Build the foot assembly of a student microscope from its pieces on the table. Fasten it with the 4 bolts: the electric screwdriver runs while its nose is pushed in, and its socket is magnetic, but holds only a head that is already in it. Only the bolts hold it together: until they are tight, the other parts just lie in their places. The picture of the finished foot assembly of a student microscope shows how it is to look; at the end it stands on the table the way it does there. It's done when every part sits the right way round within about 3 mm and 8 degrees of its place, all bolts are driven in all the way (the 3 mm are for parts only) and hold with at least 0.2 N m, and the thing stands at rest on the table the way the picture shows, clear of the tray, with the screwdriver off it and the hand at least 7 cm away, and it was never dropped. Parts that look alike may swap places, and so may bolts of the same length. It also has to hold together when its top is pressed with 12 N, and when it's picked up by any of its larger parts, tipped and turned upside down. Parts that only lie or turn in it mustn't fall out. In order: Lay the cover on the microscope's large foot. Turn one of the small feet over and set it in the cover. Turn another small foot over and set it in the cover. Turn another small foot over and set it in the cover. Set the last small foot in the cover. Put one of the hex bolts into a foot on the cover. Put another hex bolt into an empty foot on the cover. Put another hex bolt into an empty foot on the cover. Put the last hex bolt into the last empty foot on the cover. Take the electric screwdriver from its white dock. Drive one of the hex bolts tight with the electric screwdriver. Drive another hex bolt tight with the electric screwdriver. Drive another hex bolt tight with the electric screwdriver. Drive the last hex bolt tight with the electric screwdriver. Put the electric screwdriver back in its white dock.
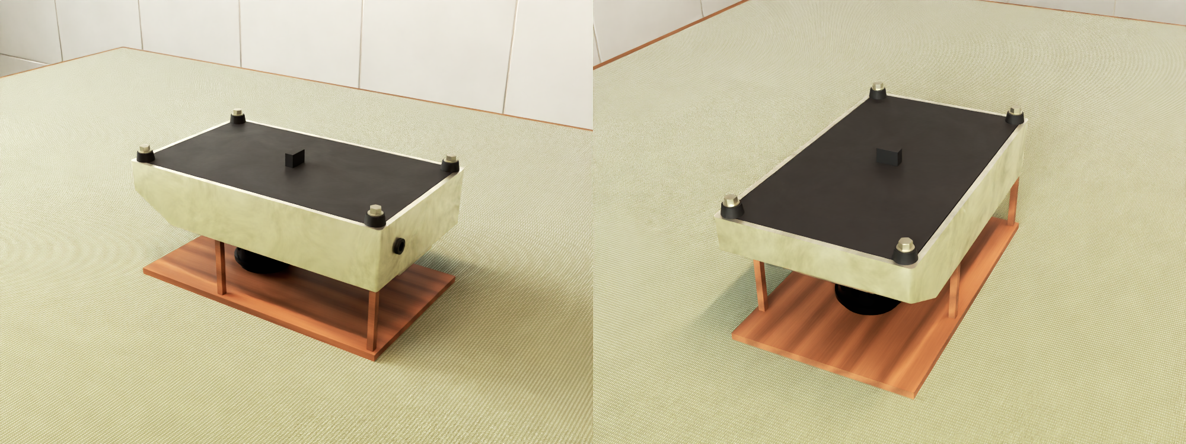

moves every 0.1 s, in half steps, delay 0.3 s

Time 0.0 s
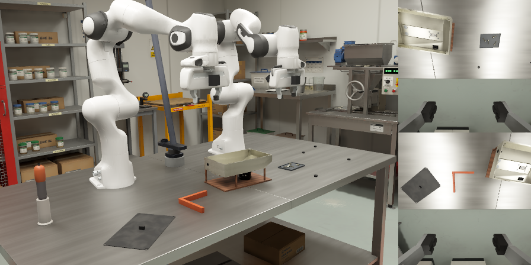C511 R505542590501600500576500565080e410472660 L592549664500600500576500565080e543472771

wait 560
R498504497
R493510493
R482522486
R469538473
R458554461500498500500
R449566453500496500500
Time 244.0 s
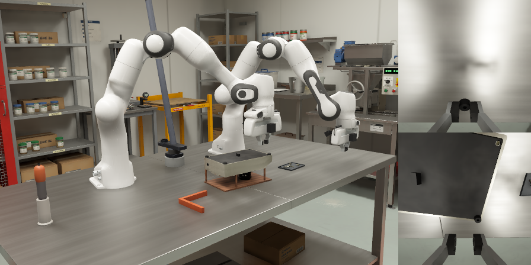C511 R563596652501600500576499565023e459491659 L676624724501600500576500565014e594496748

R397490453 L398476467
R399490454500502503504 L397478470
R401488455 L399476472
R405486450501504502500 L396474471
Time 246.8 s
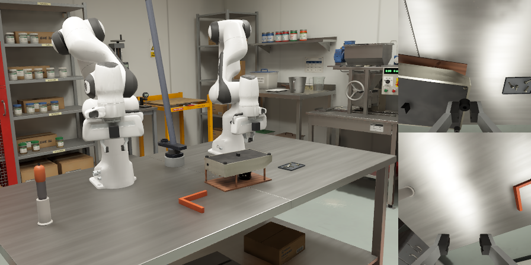C511 R426580574501600500596499527042e376479670 L554600684500600500576500565014e541472771

R392484476498518501500
R393488478498518501505e499502506
R394488475500520503500
R393488474501520502503
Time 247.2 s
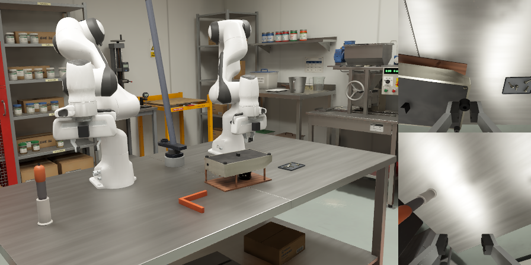C511 R402577566501600500599499514047e375480673 L554600684500600500576500565014e541472771

R399492476501518502500
R408496482500516503500
R431506486500512503500
R450512489498508501500e502496479
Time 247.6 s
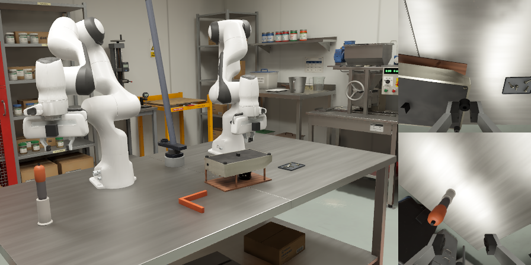C511 R380575561501600500600499501055e375480673 L554600684500600500576500565014e541472771

R474516494
R489514495500502503500
hold
hold
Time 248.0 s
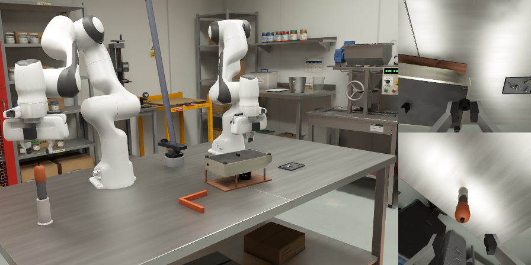C511 R367577559501600500600499493055e377479668 L554600684500600500576500565014e541472771

hold
R500500500
hold
hold
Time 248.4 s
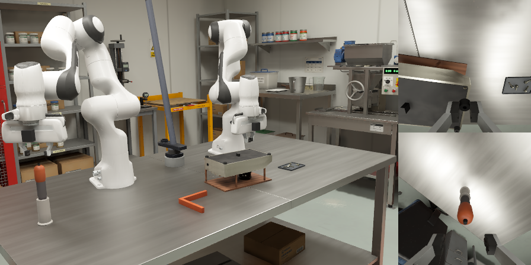C511 R367578558500600500600500493055e378478666 L554600684500600500576500565014e541472771

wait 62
L500504500
L500508500
L500516500
L502522499
L503526500
L503526500
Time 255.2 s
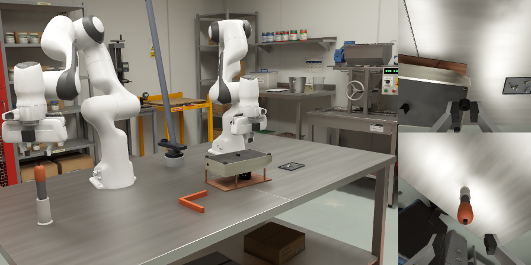C511 R367579558500600500600500493055e378478666 L554601684500600500576500565014e541472770

L502522499
L500514500
L499508498
L500504497
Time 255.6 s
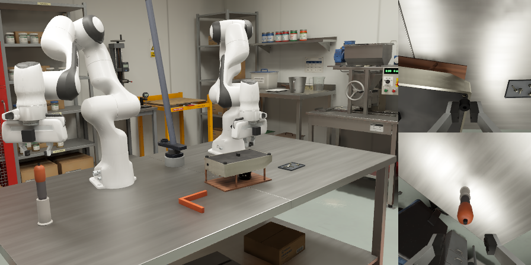C511 R367578558500600500600500493055e378478666 L554606684500600500576500565014e543473764

L502502499
hold
L500500500500500500515
L500500500500500500509
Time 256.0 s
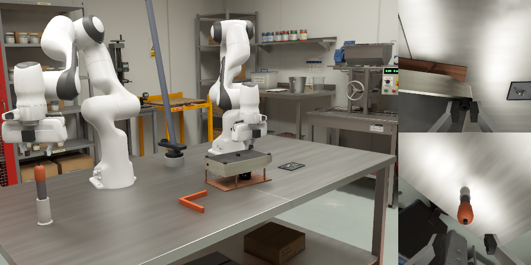C511 R367579558500600500600500493055e378478666 L554609684500600500576500565014e544474762

hold
hold
hold
hold
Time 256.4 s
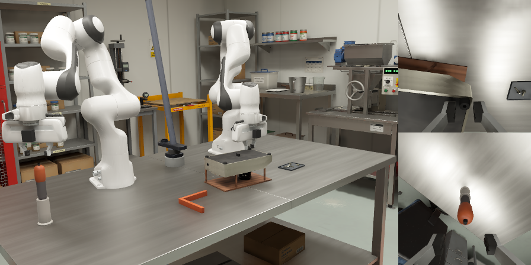C511 R367579558500600500600500493055e378478666 L555609684500600500576500565029e544474762

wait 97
L500496500
L500492500
L498480501
L500470503
L504462499500498500500
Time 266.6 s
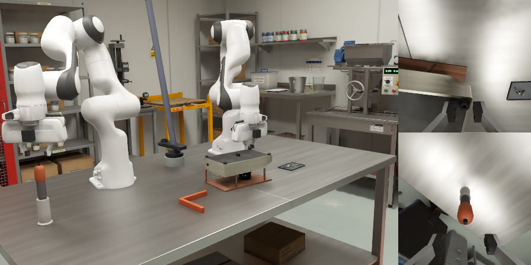C511 R367579558500600500600500493055e378478666 L555608684500600500576500565023e544473762

L510462497497494500500
L524466493494484499500
L541478488492472499500
L560490484487460499500
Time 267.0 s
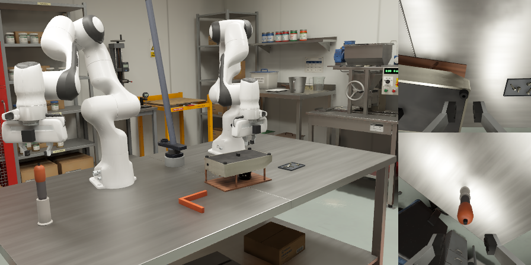C511 R367579558500600500600500493055e378478666 L554604684500600500576500565023e542473768

L570498482484452499503
L571502486483446500500
L566504492484444502500
L558502498488444504500
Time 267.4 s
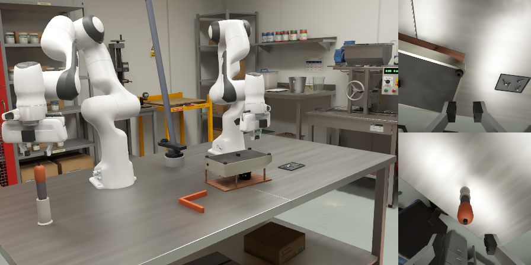C511 R367579558500600500600500493055e378478666 L563598682501600493562505579023e541472771

L550502501490444507495
L546500502490444507500
L545500505490442507500
L546498506491442509500
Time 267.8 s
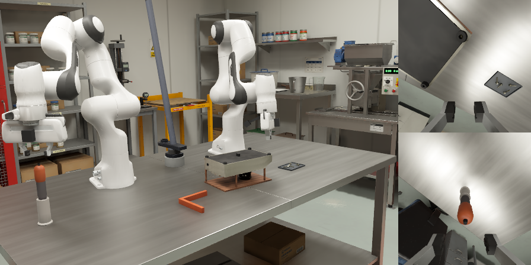C511 R367578558500600500600500493055e378478666 L577598680504599484525514596026e544473768

L546500509491444511500
L544500510491444511500
L541502513493444510500
L540500515493444510500
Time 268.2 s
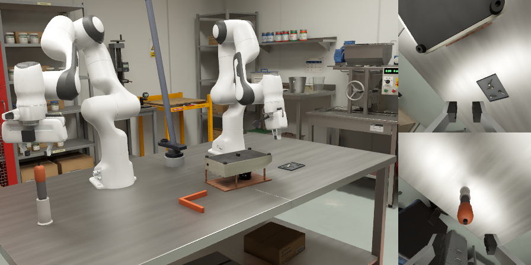C511 R367579558500600500600500493055e378478666 L587598681506598479482521596021e546473767

L539500516494446512503
L537498518492446513500
L536500519492444513500
L538506522495444513495
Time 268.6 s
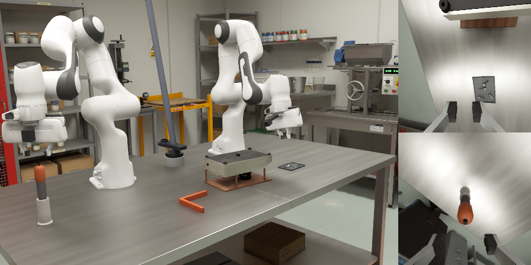C511 R367579558500600500600500493055e378478666 L596598684507597476443524578021e547473766

L537514525495444513500
L535528529493444515500
L533544533493444515505
L533562536496446515514
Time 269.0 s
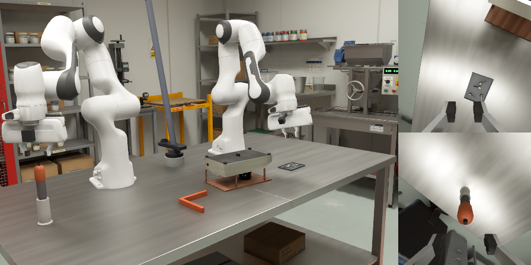C511 R367579558500600500600500493055e378478666 L604598688508596474414520547024e549473765

L534572540498446514500
L529578541497450512500
L523576535497456510486
L513566525499468508500
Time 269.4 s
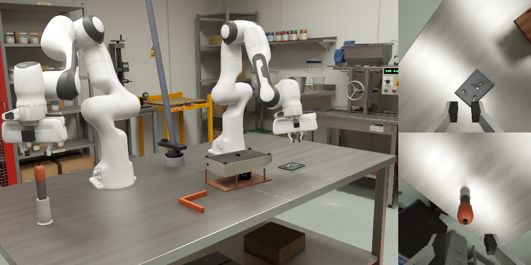C511 R367578558500600500600500493055e378478666 L611607694508596473401510507018e555475759

L506556515500480507500e544532459
L503538508500490503500
L500524503
hold
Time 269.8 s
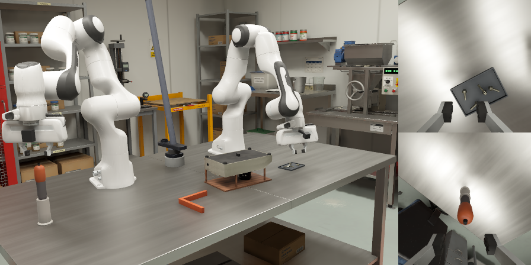C511 R367579558500600500600500493055e378478666 L616620701509596473403502477033e568482747

L499504498
L500500500
hold
hold
